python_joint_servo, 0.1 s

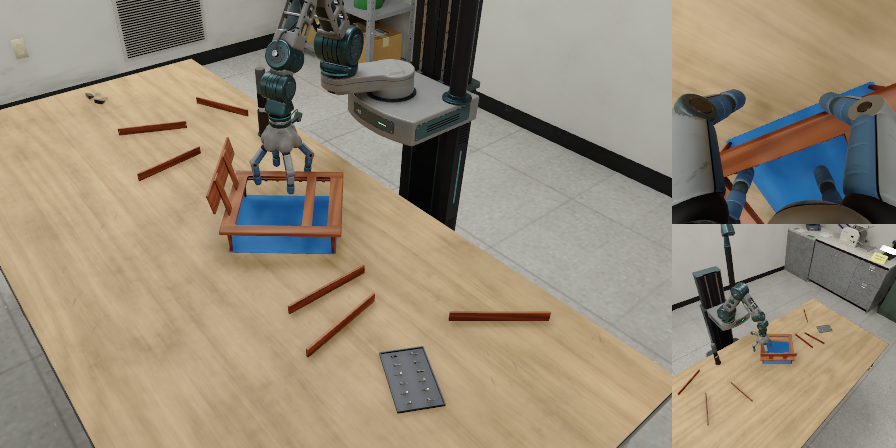R joints 24 -47 24 126 0 30 -49, 503 54 834, 0 0 -100, 32 95 0, 125, tips 0 -72 157, 68 0 158, 0 71 158, -71 0 158. Torso joints 590. Base. Camera 1265 1260 1746, -49 -62 -61, -79 62 0
arm.servo_j([0.416, -0.814, 0.427, 2.191, 0.003, 0.522, -0.850])
arm.gripper.move(0.125)
arm.move_thumb(0.000, -0.072, 0.157)
arm.move_index(0.068, 0.000, 0.158)
arm.move_middle(0.000, 0.071, 0.158)
arm.move_ring(-0.071, 0.000, 0.158)
torso.move(0.590)
base.move(0.000, 0.000, 0.000)

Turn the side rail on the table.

arm.servo_j([0.424, -0.828, 0.420, 2.186, 0.003, 0.533, -0.939])
arm.gripper.move(0.128)
arm.move_thumb(0.000, -0.074, 0.157)
arm.move_index(0.069, 0.000, 0.159)
arm.move_middle(0.000, 0.074, 0.157)
arm.move_ring(-0.068, 0.000, 0.159)
